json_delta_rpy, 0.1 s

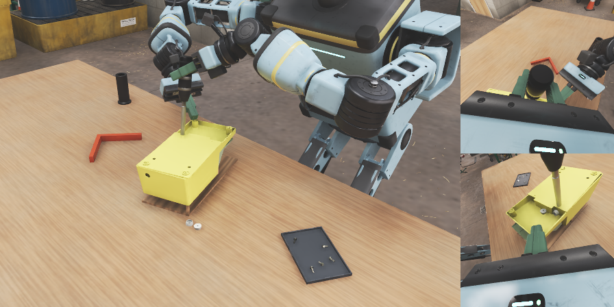R 450 -192 128, 28 82 -49, 95 -32 1, 0. L 505 -172 261, 48 -73 -49, -88 -42 -24, 33. Base. Camera 1160 668 656, -61 -61 -51, -71 70 0

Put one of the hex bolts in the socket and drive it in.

{"left": {"position": {"x": 1.6, "y": -1.6, "z": 0.1}, "rotation": {"roll": 0.4, "pitch": 0.5, "yaw": 0.0}, "grip": 0.01}}
